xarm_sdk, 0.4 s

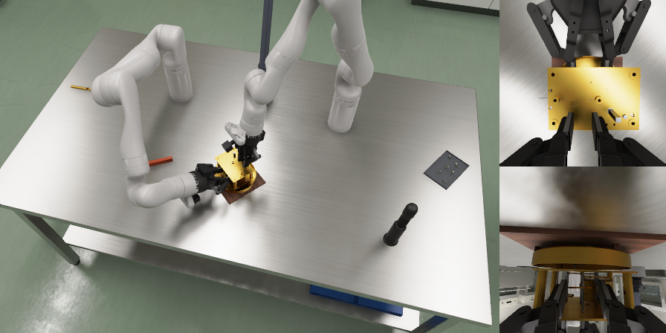R 438 -28 65, -69 56 -46, -61 -79 -3, 40. L 389 30 111, 16 -14 -98, -66 -75 0, 24. Camera 1139 258 1235, -54 -15 -83, -25 97 -1
right.set_servo_cartesian([438.5, -27.7, 64.8, -176.2, 62.5, -34.5])
right.set_gripper_position(401)
left.set_servo_cartesian([388.6, 29.6, 111.2, -180.0, -12.0, -41.4])
left.set_gripper_position(239)

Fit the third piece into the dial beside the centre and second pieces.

right.set_servo_cartesian([435.5, -25.0, 64.8, -176.1, 62.7, -34.4])
right.set_gripper_position(306)
left.set_servo_cartesian([388.4, 30.4, 109.3, -179.9, -11.9, -41.3])
